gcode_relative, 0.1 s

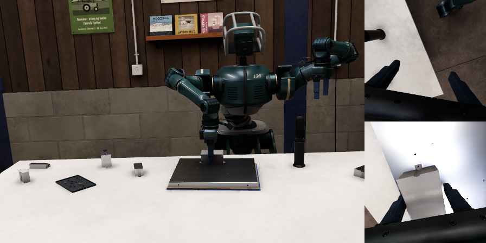R 576 -180 809, 1 0 -100, 100 -7 1, 72. L 392 299 1019, 0 0 -100, -82 58 0, 99. Base. Camera 2027 -178 1279, -97 -8 -21, -7 100 -5

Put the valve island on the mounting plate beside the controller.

T1 G91 G1 X-0.8 Y0.5 Z5.9
